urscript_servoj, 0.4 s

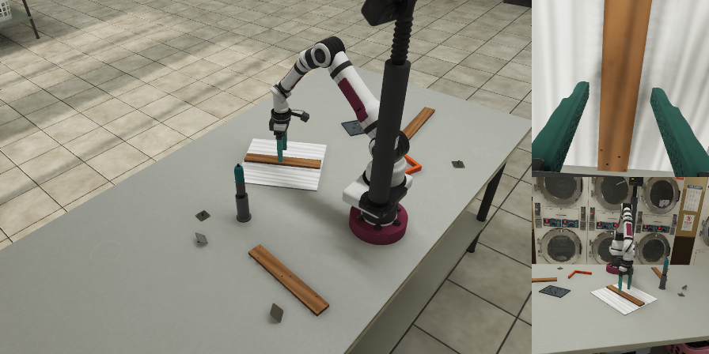R joints 7 44 96 -12 47 -49, 430 -52 49, 0 0 -100, -49 87 0, 62. Camera -442 906 975, 55 -55 -62, -73 -68 -5
servoj([0.1205, 0.7608, 1.6779, -0.2130, 0.8157, -0.8500])
rq_move(57)

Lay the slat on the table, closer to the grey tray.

servoj([0.1207, 0.7668, 1.6797, -0.2103, 0.8077, -0.8481])
